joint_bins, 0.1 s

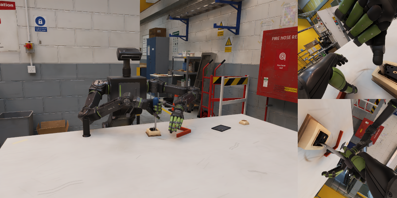R joints 60 23 -51 98 81 -46 -100, 545 78 142, 79 53 -30, -58 81 -10, 0, tips 67 95 79, 21 35 80, 5 27 68, -11 25 63, -27 39 74. L joints 79 53 -87 104 53 -25 44, 575 120 49, 29 -37 -88, -80 41 -44, 85, tips 15 3 125, 21 -97 125, 4 -97 125, -12 -98 122, -28 -97 106. Torso joints 239. Base. Camera 1664 -425 468, -92 34 -19, 35 94 1

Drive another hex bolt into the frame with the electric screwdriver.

126 127 133 122 140 127 123 0 128 128 128 128 128 128 128 128 128 128 128 128 128 128 128 128 128 128 128 128 128 128 227 128 128 128 128 128 128 128 128 128 128 128 128 128 128 128 128 128 128 128
